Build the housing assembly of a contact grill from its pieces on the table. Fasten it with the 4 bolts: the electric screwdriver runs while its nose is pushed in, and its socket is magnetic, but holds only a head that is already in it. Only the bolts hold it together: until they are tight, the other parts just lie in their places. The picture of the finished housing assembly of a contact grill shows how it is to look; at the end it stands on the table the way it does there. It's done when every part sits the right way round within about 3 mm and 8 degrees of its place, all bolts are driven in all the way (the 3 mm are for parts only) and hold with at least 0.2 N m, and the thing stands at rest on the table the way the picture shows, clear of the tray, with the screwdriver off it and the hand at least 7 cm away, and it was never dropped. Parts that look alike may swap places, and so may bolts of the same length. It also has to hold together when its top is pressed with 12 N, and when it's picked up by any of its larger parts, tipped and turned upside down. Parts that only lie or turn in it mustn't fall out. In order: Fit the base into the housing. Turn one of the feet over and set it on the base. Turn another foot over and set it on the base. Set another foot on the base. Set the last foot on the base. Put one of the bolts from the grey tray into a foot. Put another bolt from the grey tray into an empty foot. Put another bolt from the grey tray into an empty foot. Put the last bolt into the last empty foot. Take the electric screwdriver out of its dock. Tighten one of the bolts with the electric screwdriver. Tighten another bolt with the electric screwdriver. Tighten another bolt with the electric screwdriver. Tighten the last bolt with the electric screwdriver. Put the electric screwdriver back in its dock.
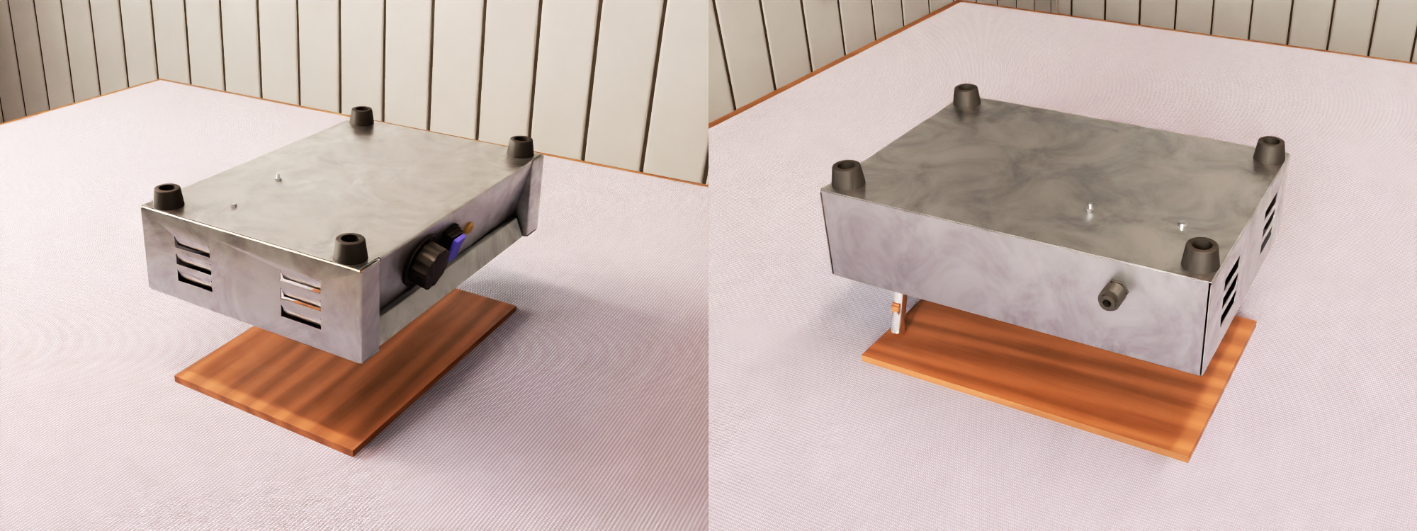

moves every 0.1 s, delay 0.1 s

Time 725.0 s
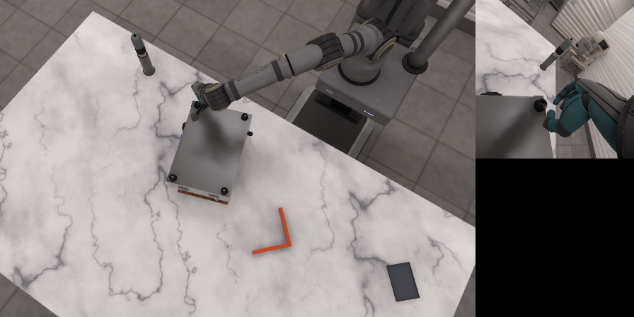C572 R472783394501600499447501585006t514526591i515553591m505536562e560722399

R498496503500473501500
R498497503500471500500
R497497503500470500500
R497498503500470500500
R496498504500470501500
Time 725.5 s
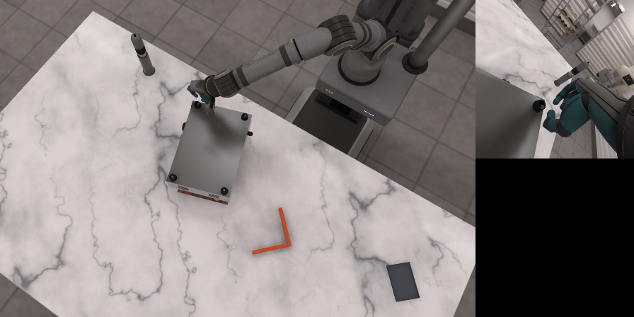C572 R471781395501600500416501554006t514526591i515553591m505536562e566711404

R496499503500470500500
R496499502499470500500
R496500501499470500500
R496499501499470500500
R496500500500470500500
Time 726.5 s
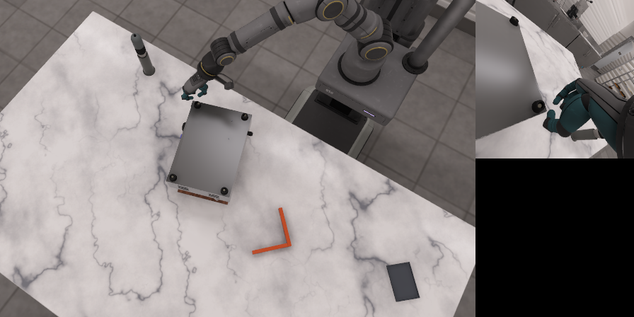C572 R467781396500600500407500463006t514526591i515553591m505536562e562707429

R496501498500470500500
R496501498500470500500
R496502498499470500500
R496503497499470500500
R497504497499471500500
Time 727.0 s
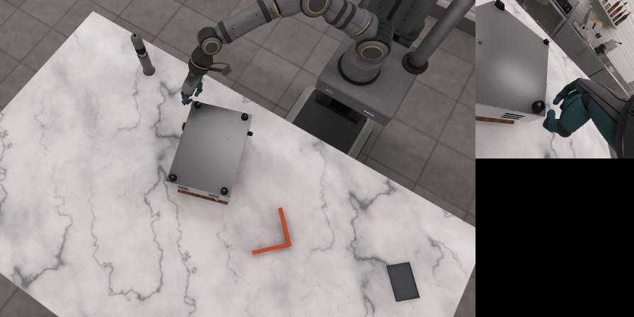C572 R466781395500600501431501428006t514526591i515553591m505536562e554717440

R497503496500473500500
R499503497500481500500
R499501499500490500500
R500500500
hold
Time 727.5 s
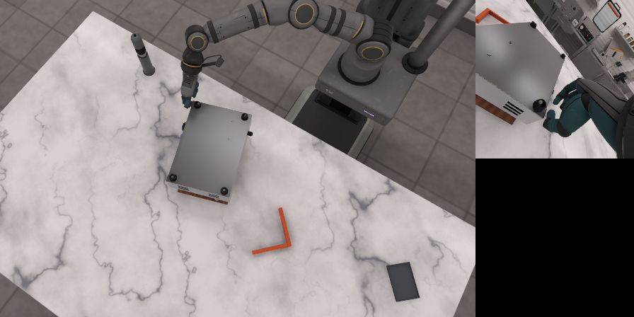C572 R465782394500600500461500408006t514526591i515553591m505536562e548730439

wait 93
Rt500501500i500499500
Rt500505500i500495500
hold
R501499499
Rt500501500i500499500
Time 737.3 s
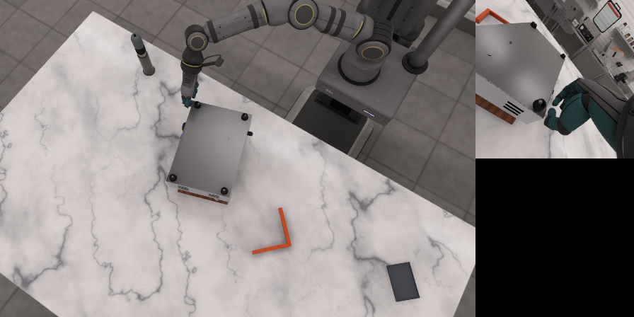C572 R465782394500600500461500408000t514530591i515549592m505536562e548730439

Rt501503498i501495498m500500499
Rt501509495i502490495m500500498
Rt502512493i503487493m500500497
Rt501509495i501491495m500500497
R503500498t502512494i502490494m500500497
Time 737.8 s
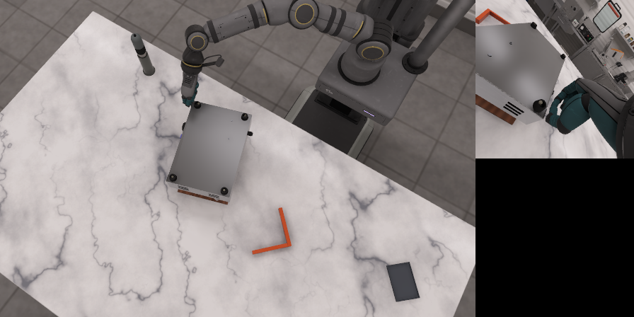C572 R465782394500600500461500408000t515534589i516543589m505536559e548730439

R508500497t503516490i503486490m500500497
R513500495t503517489i503485489
R516499494t503517488m500500497
R515501494i503484488
R512503495501500500500t504518488i504484488m500500498
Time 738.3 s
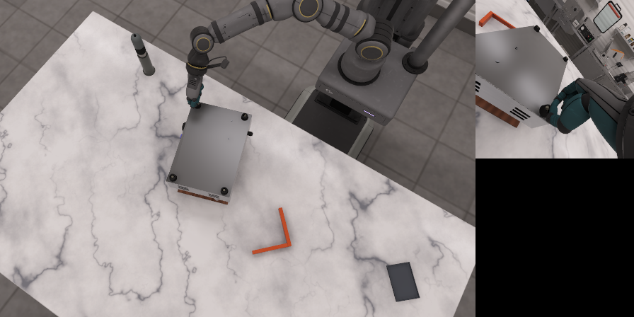C572 R469782393500600500461500408000t514535589i516542590m506536555e550725441

R507506497m500501498e502498505
R503508498i504483487
R501507499t504519487m500501499
hold
R500501500t504519486i504483486
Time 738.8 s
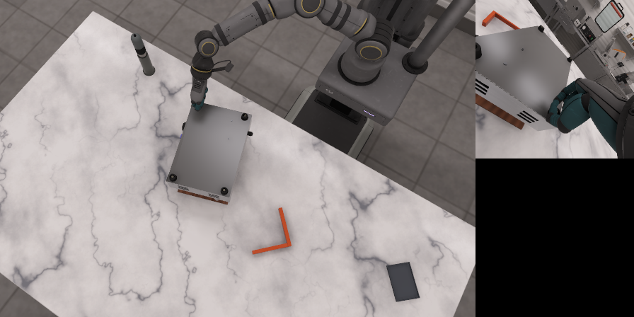C572 R472785392500600501461501408000t514535590i516542591m506537553e551724443

hold
Rt504519486
R500500499
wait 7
R499500500
R498500501
R498499501
R498499501
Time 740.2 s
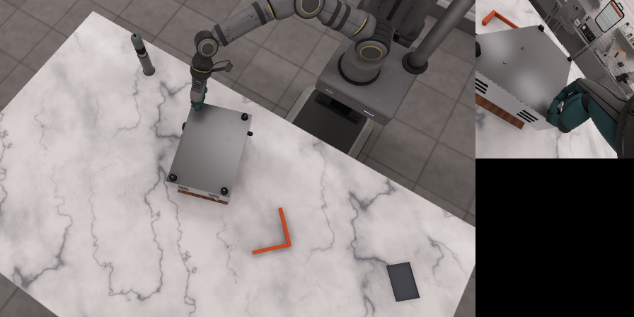C572 R471786392500600501461501408000t514535590i516542591m506537553e551724443

R498499500
R498500499
Rt502498502i499504502m500500501
R499500499t503496504i498508506m500499504
Rt503496504i498508506m500499506
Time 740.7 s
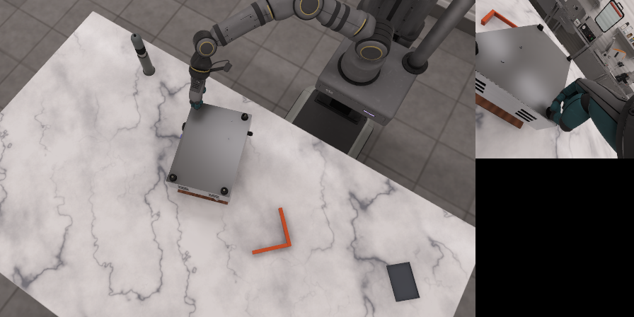C572 R471785392500600501461501408000t511540587i517536587m506537553e551725443

R499499499m500499506
R499499499m500500505
hold
R499500500m500501502
R499500500
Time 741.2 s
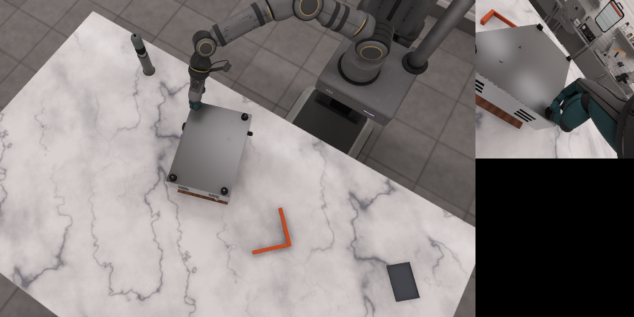C572 R470785392500600501461501408000t511540588i517538589m506536561e550725442

R498500500
Rm500500501
R499500500
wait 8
R500499500
R501497499
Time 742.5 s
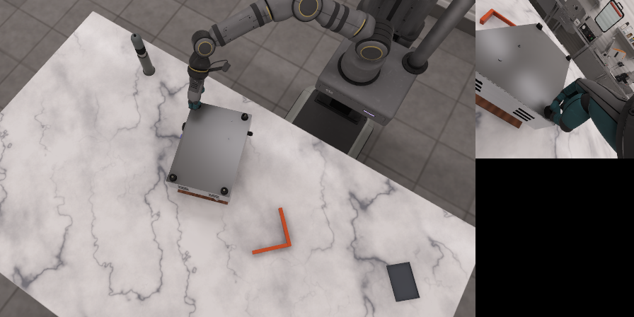C572 R470785392500600501461501408000t511540588i517538589m506537562e550726442

R501494499
R501492499
R497492501
R492495504
R488498506
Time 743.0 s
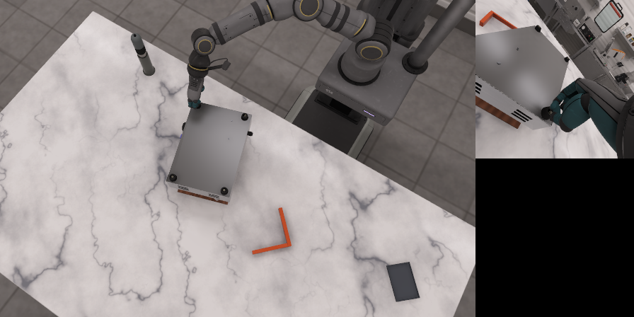C572 R469783392500600501461501408000t511540588i517538589m506537562e550725442

R487500507
R490500505
R495500504
hold
hold
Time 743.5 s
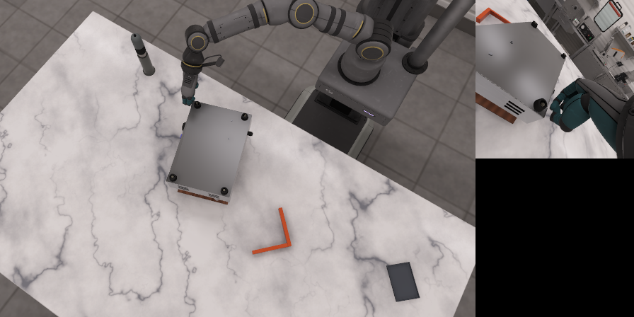C572 R465783395500600501461501408000t511540588i517538589m506537562e548730439

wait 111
R500497499
R500489499
R500482499
R501485499
hold
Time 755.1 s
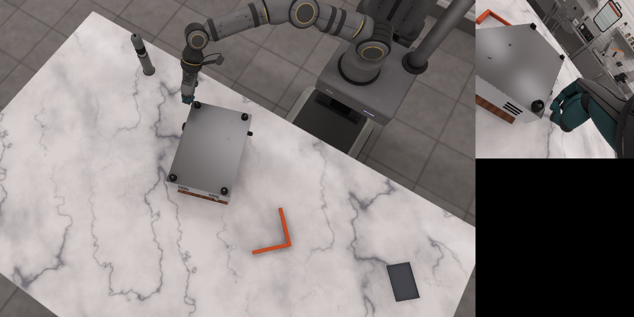C572 R465779395500600501461501408000t511540588i517538589m506537562e548729439

R500498500
hold
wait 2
Rt503497502
Rt503493506i498508507m499500505
Rt500482514i498523516m499505521
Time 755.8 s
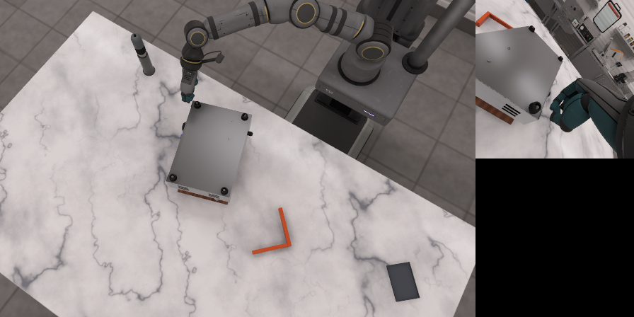C572 R465778395500600501461501408000t510540588i517538589m506537562e548729438

Rt500464517i499539517m498522537
Rt505457511i501541511m501548537
Rt500468502i502526501m503542522
Rt502480498i503513498m500528507
Ri503508498m500515500
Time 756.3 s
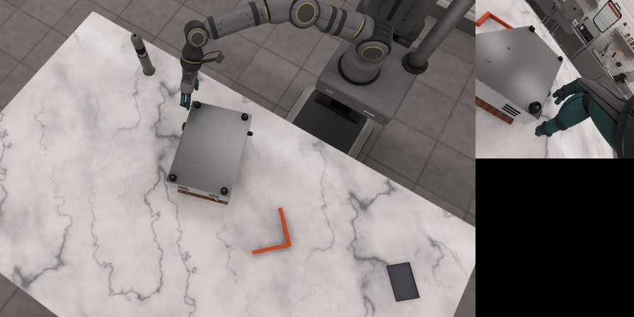C572 R465778395500600501461501408067t512498606i517581607m505574606e548729438

hold
hold
Rm500502499
hold
hold
R500497499
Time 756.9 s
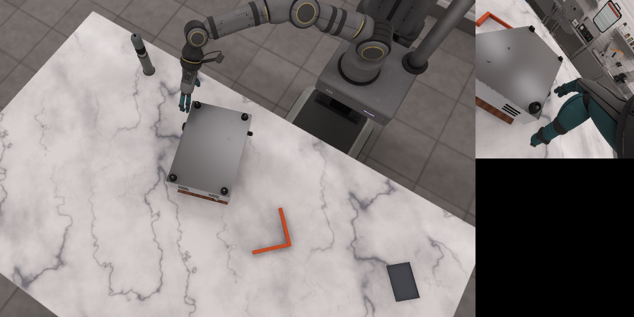C572 R465778395500600501461501408081t513490603i520588605m506589605e548729438

R500485499
R500473499
R501464499
R501466500
R500477500
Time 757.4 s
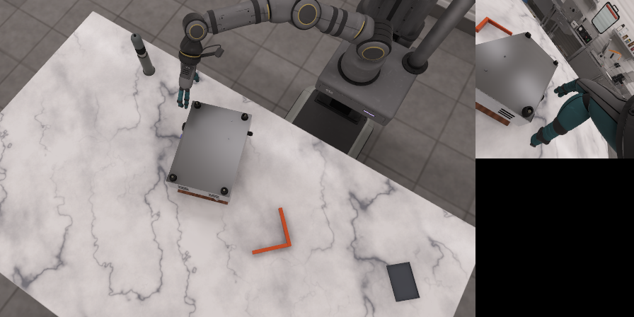C572 R465768394500600501461501408081t513490603i520588605m506589605e548727436

hold
hold
hold
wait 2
B500499500
B499495500
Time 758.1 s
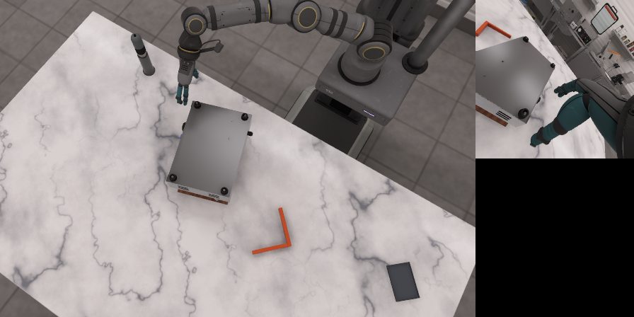C572 R465764395500600501461501408081t513490603i520588605m506589605e548728434

R500499500 B497486500
B495476500
B493467500
B491458500
B489450501
